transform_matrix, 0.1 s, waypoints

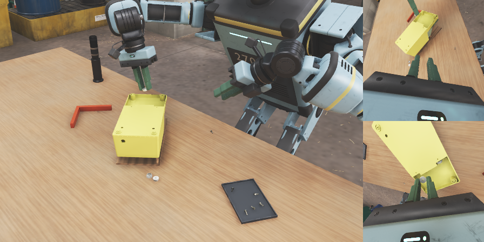R 514 -151 178, -7 23 -97, 33 -91 -23, 16. L 470 128 232, 20 -75 -64, -84 21 -50, 20. Base. Camera 1160 668 656, -61 -61 -51, -71 70 0
right matrix: 0.940 0.334 -0.067 0.514 0.340 -0.913 0.226 -0.151 0.014 -0.235 -0.972 0.178; gripper: 0.016
left matrix: -0.507 -0.839 0.196 0.470 -0.632 0.208 -0.746 0.128 0.586 -0.502 -0.636 0.232; gripper: 0.020
base: 0.000 0.000 0.000

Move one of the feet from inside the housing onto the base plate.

right matrix: 0.988 0.143 -0.066 0.515 0.157 -0.916 0.368 -0.146 -0.008 -0.374 -0.927 0.190; gripper: 0.011
left matrix: -0.682 -0.682 0.266 0.477 -0.535 0.217 -0.816 0.100 0.499 -0.699 -0.513 0.262; gripper: 0.027
